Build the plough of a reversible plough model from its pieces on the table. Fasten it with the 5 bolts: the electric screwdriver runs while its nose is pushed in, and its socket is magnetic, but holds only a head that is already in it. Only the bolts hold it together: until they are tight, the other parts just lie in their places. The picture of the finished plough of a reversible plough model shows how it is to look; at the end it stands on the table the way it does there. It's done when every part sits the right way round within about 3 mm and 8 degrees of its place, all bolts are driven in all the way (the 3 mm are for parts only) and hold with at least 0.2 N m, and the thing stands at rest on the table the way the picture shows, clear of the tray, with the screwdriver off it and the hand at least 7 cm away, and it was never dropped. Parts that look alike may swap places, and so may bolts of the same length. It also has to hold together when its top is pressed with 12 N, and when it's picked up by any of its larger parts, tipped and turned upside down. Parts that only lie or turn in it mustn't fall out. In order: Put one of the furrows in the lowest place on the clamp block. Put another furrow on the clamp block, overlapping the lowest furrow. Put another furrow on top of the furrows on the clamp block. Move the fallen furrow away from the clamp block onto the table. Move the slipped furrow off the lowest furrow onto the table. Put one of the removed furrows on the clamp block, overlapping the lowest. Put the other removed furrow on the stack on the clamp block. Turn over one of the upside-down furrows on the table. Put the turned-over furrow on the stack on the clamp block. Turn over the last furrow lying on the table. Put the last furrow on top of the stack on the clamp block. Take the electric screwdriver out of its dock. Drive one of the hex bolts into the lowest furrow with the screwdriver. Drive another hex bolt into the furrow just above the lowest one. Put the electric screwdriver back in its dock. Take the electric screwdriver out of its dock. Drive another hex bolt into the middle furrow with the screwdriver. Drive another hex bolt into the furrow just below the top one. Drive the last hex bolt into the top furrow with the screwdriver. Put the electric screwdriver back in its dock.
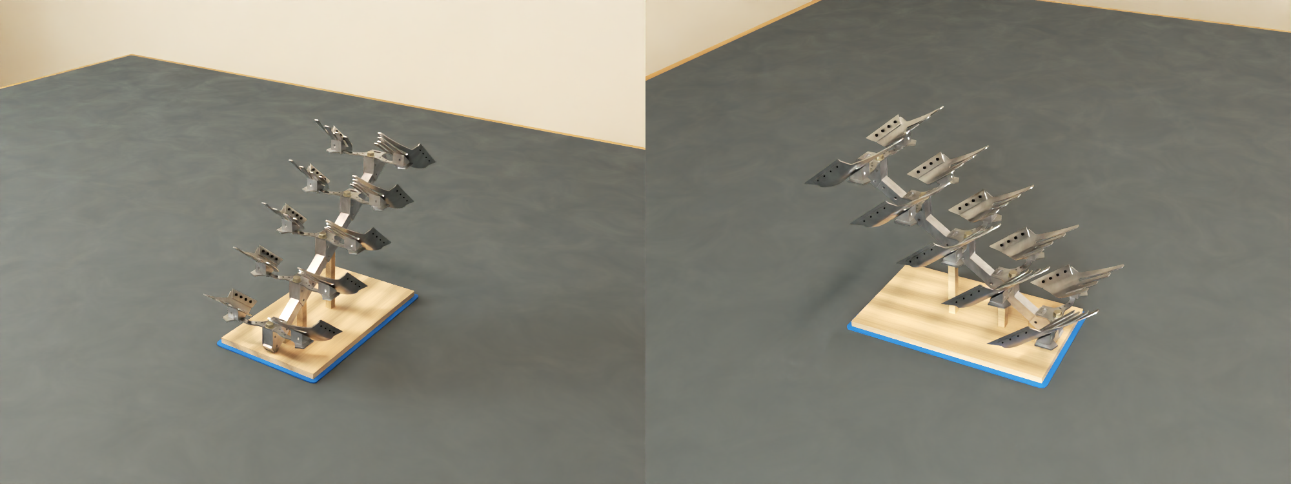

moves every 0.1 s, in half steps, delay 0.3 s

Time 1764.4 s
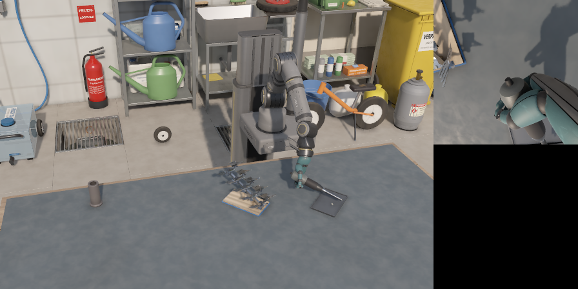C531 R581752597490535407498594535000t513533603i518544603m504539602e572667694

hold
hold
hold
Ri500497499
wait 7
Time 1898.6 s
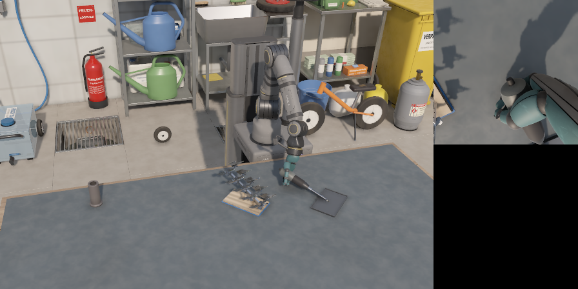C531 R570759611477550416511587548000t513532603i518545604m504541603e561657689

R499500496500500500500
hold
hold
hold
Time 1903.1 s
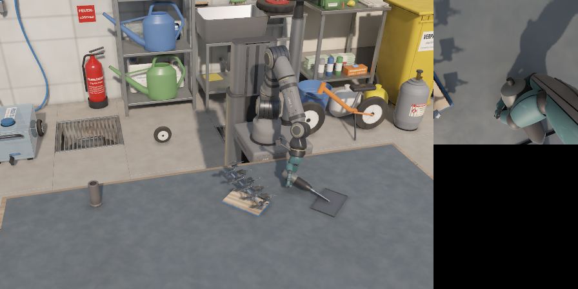C531 R572759609477549416511587548000t513533603i517544603m504541604e562658686

R512500492
R514498492
R514498492
R512500492
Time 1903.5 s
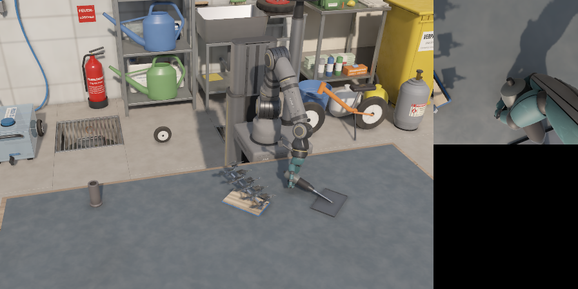C531 R574759607477549416511587548000t513533603i517544603m504541604e562658685

R512500492
R512500492
R512498492
R512498492
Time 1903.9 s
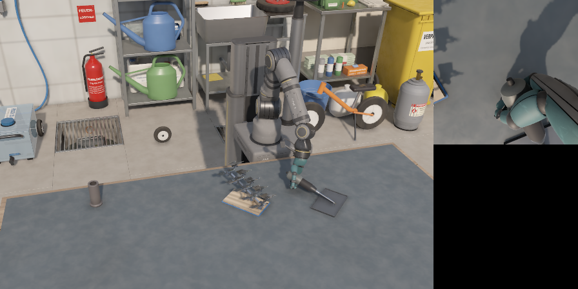C531 R577759606477549416511587548000t513533603i517544603m504541604e562659683

R512498492t500503500
R510498493
R509498493t500504499
hold
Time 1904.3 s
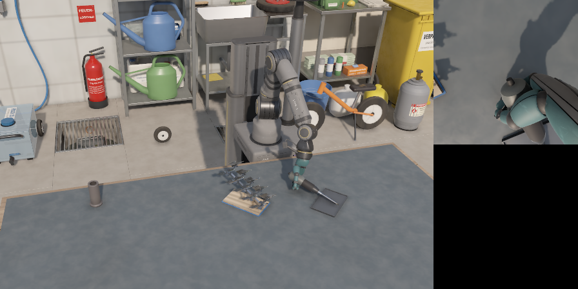C531 R579759605477549416511587548000t513532603i517544603m504541604e563659682

R505498496
R503498497
R505500496
R505500496
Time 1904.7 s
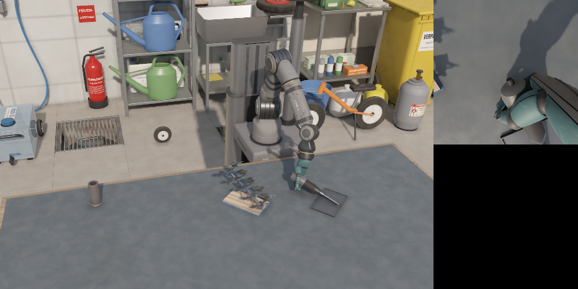C531 R580759604477549416511587548000t512532603i517544603m504541604e563660681

hold
R503498495
R498498501
hold
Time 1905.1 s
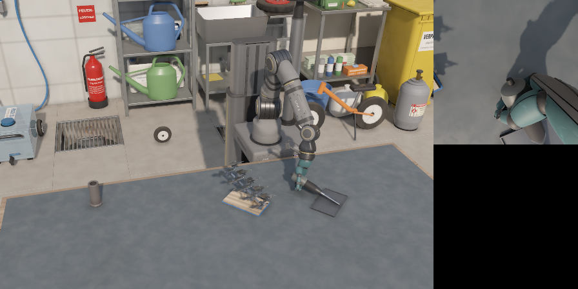C531 R581759603477549416511587548000t512532603i517544603m504541604e563660680

hold
hold
hold
hold
Ri500496499
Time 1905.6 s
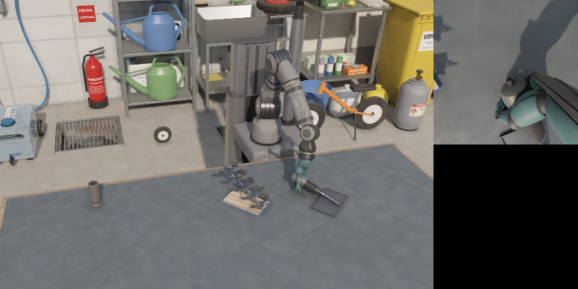C531 R581759603477549416511587548000t512532603i517544603m504541604e563660680

hold
hold
hold
hold
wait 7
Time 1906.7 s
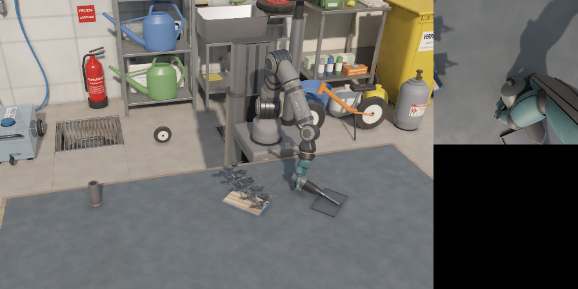C531 R580759603477549416511587548000t512532603i518545604m504541604e563660680

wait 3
R498498499
R494496502
R492494502
R493490504
R494486500
R494484493t501504499
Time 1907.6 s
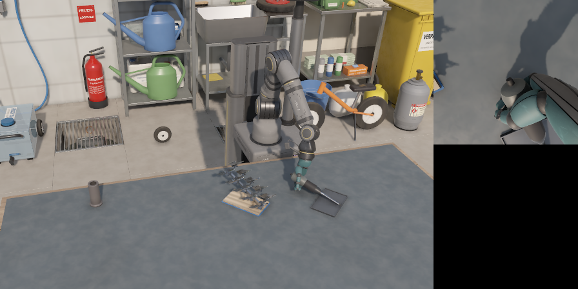C531 R580759603477549416511587548000t512532603i518545604m504541604e563660680

R493482481499498498500
R493484475499496498500m500499499
R495486474
R497490482
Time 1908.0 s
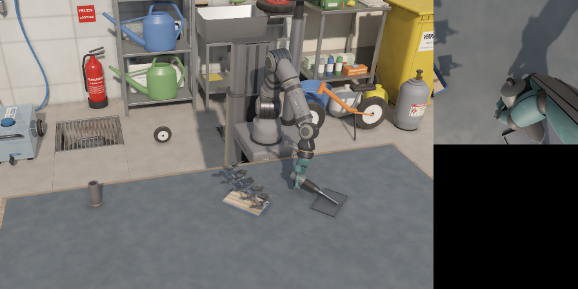C531 R579757603477549416511587548000t512532603i518545604m504541604e563659682

hold
hold
hold
hold
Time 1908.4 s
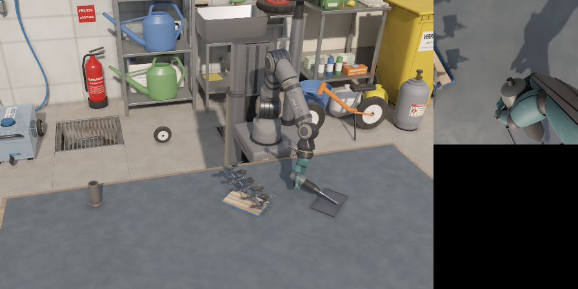C531 R578755600478549416511587548000t512532603i518545604m504540603e562659681

Rt502504499
hold
hold
Rt500504499
hold
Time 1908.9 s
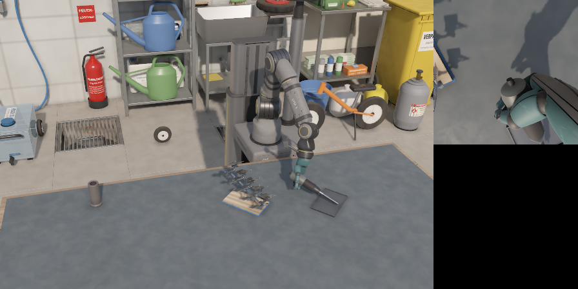C531 R578755599478549416511587548000t513532603i518545604m504540603e562659681

hold
Rt501504499
hold
hold
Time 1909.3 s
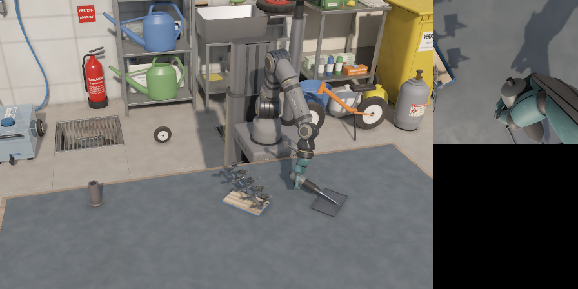C531 R578755599478549416511587548000t513532603i518545604m504540603e562659681

hold
hold
hold
hold
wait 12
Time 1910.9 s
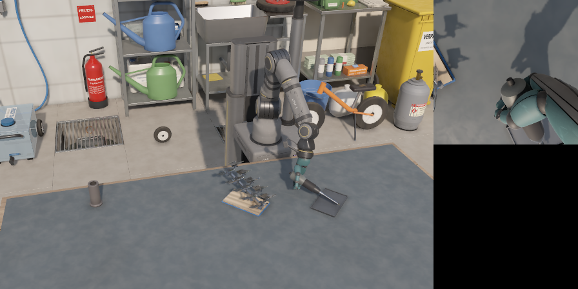C531 R578755599478549416511587548000t513532603i518545604m504540603e562659681

hold
hold
hold
hold
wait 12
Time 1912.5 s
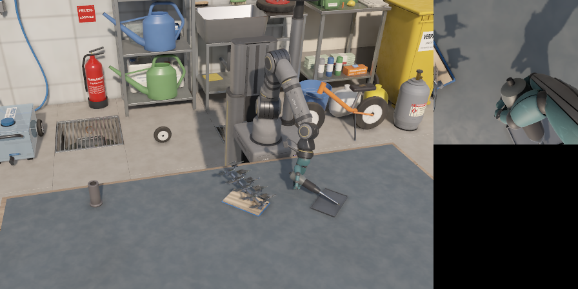C531 R578755599478549416511587548000t513532603i518545604m504540603e562659681

hold
hold
hold
hold
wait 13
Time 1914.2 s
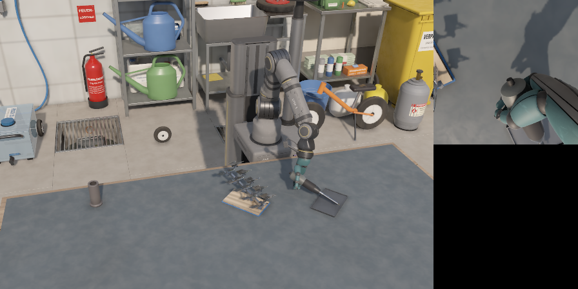C531 R578755599478549416511587548000t513532603i518545604m504540603e562659681

hold
hold
hold
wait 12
Rm500499499
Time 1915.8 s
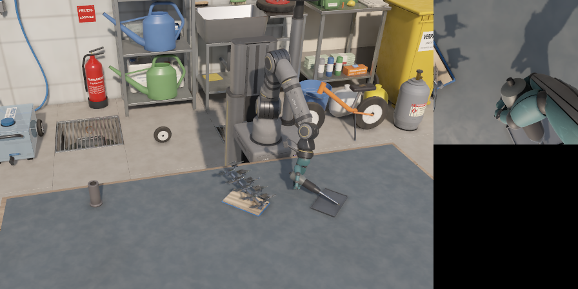C531 R578755599478549416511587548000t513532603i518545604m504540603e562659681

hold
hold
Rm500500501
hold
hold
Rm500499499
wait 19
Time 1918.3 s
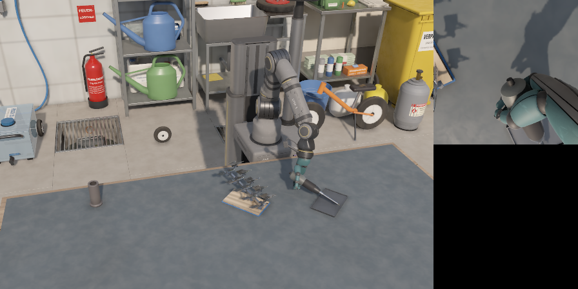C531 R578755599478549416511587548000t513532603i518545604m504540603e562659681

hold
hold
hold
hold
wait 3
